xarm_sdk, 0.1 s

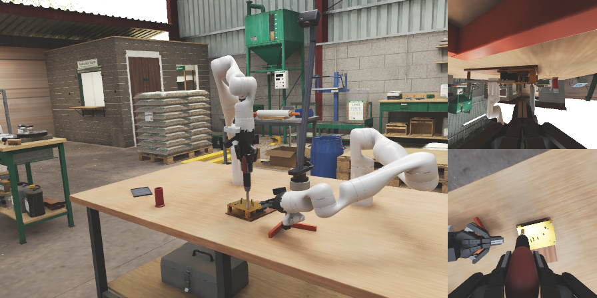R 475 21 983, 0 1 -100, -34 -94 -1, 35. L 482 111 846, -33 -90 -29, 94 -34 0, 0. Camera 1568 829 1297, -75 -63 -18, -64 77 -5
right.set_servo_cartesian([474.8, 20.8, 983.2, -179.5, 0.1, -19.9])
right.set_gripper_position(352)
left.set_servo_cartesian([482.0, 110.6, 845.9, 179.8, 73.2, 69.7])
left.set_gripper_position(0)

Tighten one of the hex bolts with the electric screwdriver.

right.set_servo_cartesian([474.8, 20.8, 979.7, -179.6, 0.1, -19.9])
right.set_gripper_position(255)
left.set_servo_cartesian([482.1, 110.5, 845.9, 179.8, 73.2, 69.7])
